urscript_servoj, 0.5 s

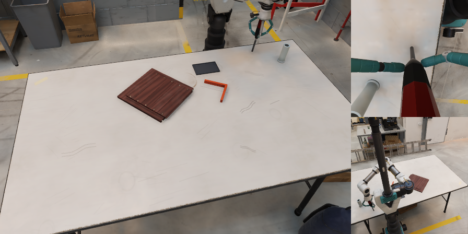R joints 106 -11 -106 109 -84 69 146, 225 184 853, 0 0 -100, -88 48 0, 26, tips 0 -15 165, 24 15 171, -13 9 165. Torso joints 310. Base. Camera 1505 -677 1783, -63 17 -76, 24 97 1
servoj([1.8552, -0.1977, -1.8491, 1.9033, -1.4701, 1.2030, 2.5506])
rq_move(217)
set_thumb([0.000, -0.015, 0.165])
set_index([0.024, 0.015, 0.171])
set_middle([-0.013, 0.009, 0.165])
set_torso([0.310])
set_base([0.000, 0.000, 0.0000])

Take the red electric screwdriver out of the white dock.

servoj([1.8546, -0.1969, -1.8486, 1.9048, -1.4700, 1.2020, 2.5508])
rq_move(239)
set_thumb([0.000, -0.011, 0.164])
set_index([0.018, 0.011, 0.168])
set_middle([-0.008, 0.006, 0.163])
